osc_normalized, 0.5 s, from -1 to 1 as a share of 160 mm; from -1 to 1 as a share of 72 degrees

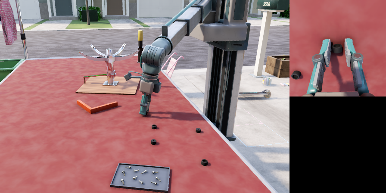R 597 707 23, 14 -8 -99, -52 -86 0, 25. Base. Camera 786 1658 456, -18 -91 -36, -98 20 0

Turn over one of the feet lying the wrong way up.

[0.019, -0.009, -0.033, 0.138, 0.234, 0.002, 0.48, 0.000, 0.000, 0.000]
